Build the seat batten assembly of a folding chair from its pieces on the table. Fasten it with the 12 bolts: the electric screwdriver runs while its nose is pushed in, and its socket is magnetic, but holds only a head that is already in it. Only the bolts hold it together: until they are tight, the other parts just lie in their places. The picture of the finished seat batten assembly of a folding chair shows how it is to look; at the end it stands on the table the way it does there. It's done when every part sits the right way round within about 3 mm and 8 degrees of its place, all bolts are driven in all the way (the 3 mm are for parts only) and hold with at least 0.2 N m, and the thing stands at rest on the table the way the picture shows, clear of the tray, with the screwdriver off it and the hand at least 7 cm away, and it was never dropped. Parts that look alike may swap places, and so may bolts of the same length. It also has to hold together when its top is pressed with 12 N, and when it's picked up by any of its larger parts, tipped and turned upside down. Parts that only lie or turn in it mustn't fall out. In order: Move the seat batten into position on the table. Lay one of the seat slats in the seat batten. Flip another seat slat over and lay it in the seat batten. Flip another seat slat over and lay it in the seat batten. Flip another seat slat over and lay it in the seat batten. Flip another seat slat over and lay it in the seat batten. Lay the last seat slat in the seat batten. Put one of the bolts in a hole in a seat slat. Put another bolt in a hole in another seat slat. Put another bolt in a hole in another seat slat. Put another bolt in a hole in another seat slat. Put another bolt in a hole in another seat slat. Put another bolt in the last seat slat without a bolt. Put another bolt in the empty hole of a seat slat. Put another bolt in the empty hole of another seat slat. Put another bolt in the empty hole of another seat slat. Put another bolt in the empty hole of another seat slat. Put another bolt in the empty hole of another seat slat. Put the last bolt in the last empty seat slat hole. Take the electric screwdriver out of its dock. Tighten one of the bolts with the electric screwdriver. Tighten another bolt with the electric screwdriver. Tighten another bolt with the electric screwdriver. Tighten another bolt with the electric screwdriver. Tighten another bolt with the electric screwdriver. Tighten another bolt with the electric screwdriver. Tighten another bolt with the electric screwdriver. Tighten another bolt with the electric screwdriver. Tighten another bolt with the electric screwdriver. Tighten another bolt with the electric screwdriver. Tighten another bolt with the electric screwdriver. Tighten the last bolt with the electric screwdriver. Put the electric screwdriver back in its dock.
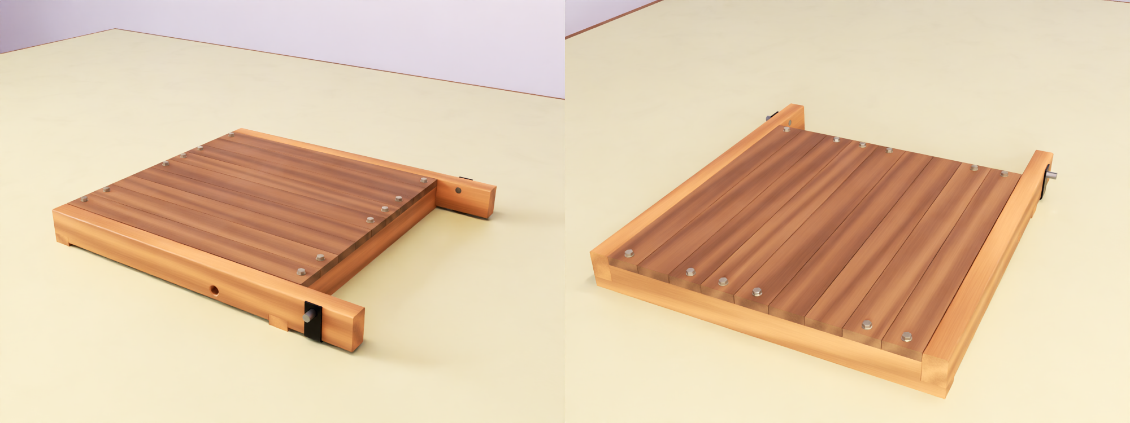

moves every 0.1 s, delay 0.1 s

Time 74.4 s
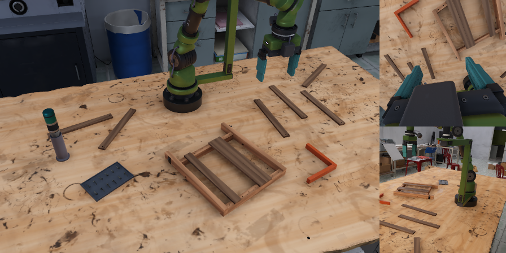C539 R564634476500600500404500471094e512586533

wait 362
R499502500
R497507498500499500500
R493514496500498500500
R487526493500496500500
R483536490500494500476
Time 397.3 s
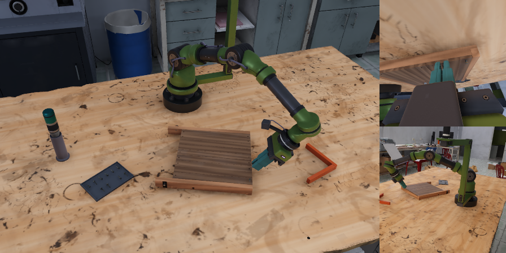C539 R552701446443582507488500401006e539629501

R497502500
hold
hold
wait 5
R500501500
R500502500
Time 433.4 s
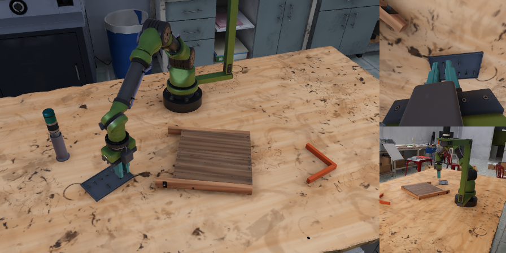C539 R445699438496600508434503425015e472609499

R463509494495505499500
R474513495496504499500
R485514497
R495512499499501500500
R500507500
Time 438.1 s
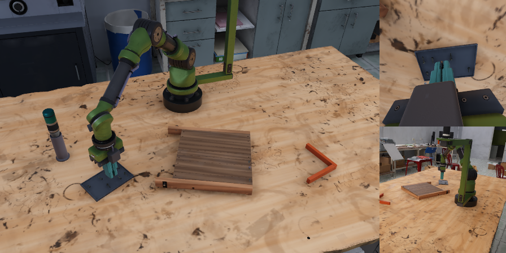C539 R438702440499600500434500425006e468607501

R550497502500491499500
R550496501500491500500
R549496501501491500500
R549497502501491500500
R550497502500490499500
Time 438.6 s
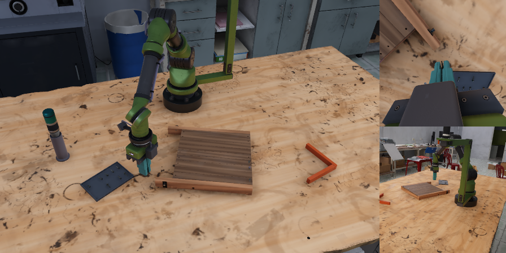C539 R465700440500600500448500415006e479601504

R551497501500490499500
R550497501500491500500
R550497502500491500500
R550497502500490499500
R549497501500491499500
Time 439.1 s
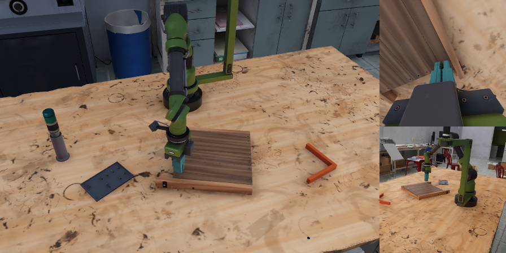C539 R492698441500600500464500407006e489598506

R550496501500491500500
R550497501500491500500
R550498501500492500500
R546500501500493500500
R540504501499494499500
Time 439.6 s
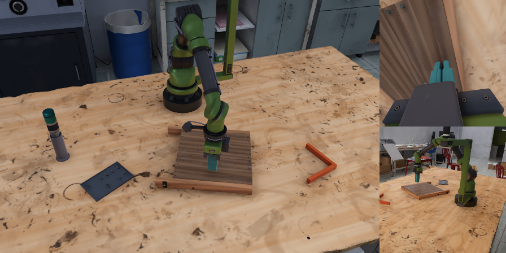C539 R520697441500600500480500402006e499599505

R532508501499495499500
R522511500500497500500
R512512500500498500500
R504510500
R501507501
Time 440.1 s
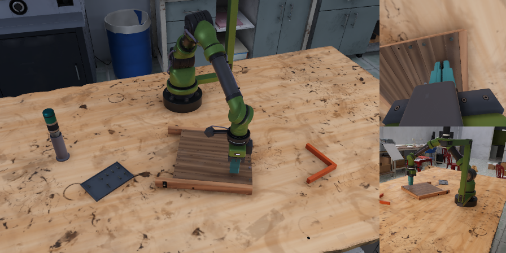C539 R535701441500600500488500401006e506603502

hold
hold
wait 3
R499501500
R499502499500500501500
R499503499
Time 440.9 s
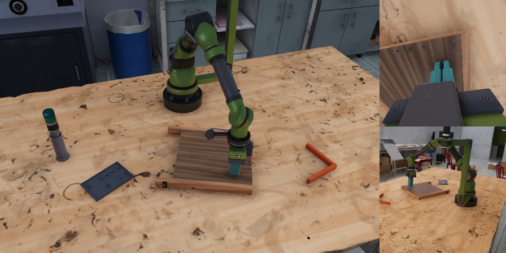C539 R535703442501600500488500401006e506604501

R500502500
hold
R500501500
R500501500501500500514
R500500500501500500509
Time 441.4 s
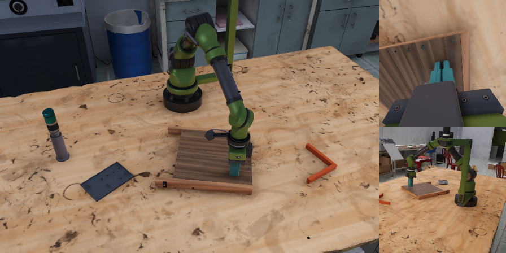C539 R535704442500600500488500401006e507604501

hold
hold
hold
hold
hold
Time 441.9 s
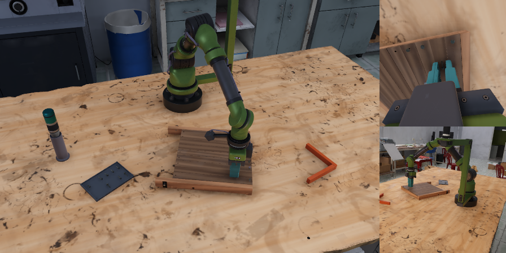C539 R535704441500600500488500401015e507605500

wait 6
R500500500499500499500
R501497500499500497500
R502494500499500493500
R503493500499500485500
R503493501498500477500
R503491500497500474500
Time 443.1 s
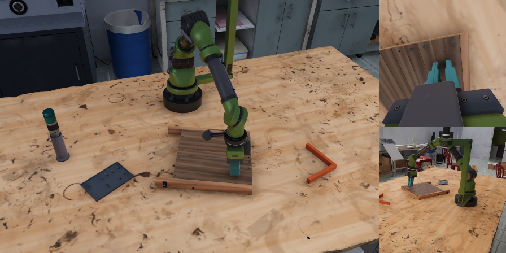C539 R535702442512599499488500401015e501602501

R503490499497500474500
R503491499497500476500
R502492499498500480500
R501494500499500486500
R500496500499500492500
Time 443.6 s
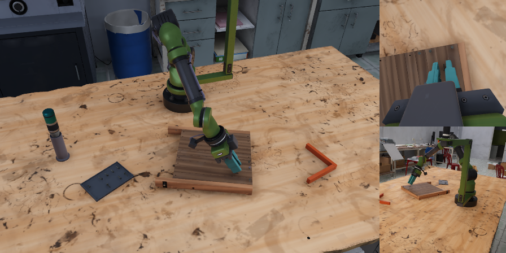C539 R537697441553584493488500401015e479603502

hold
R500500500500500499500
R500500500
hold
hold
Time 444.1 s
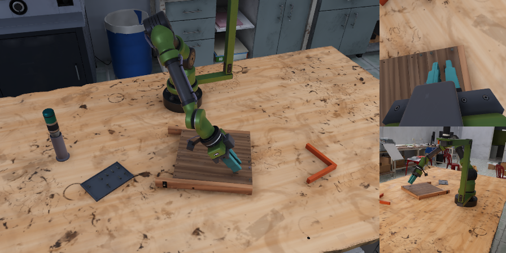C539 R537696441560580493488500401015e475604502

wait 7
R500501500500500500497
R500503500500500497507
R499505500499501493500
R499507500499501489500
R499509499499501488500
R499509500499501491500
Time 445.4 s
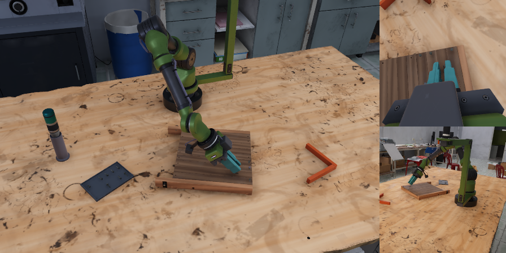C539 R537698441567574491487500401012e468608500

R499508500
R500505500500500499500
R500502500500500500488
R500500500
R500500500500500500500
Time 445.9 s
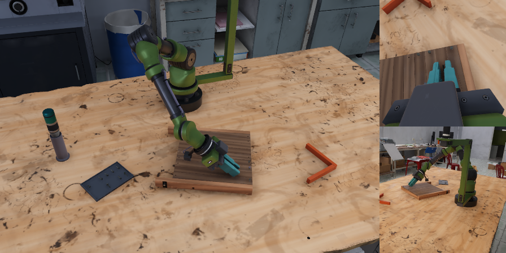C539 R537702441572568490487500401012e462614498

hold
hold
hold
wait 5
Re489508500
hold
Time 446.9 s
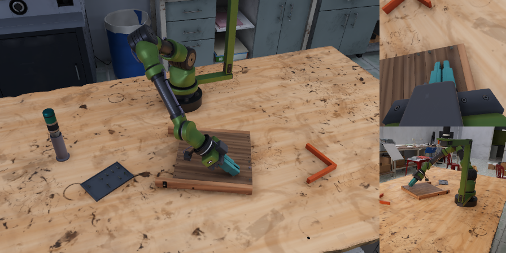C539 R537702441572568490487500401006e462614498

hold
R500499500
R500494500
R501488501501500502500
R506487506504499510500
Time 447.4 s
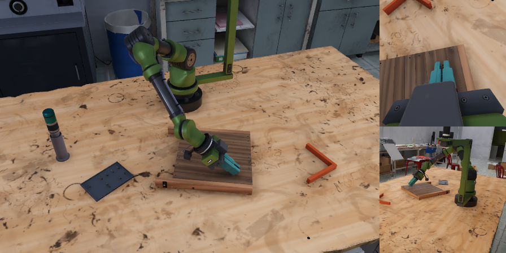C539 R537700441572569490487500401006e460615499

R511490510507497520500
R513494513508497526500
R514497515507498528500
R513499515506498528500
R512500513505498528500
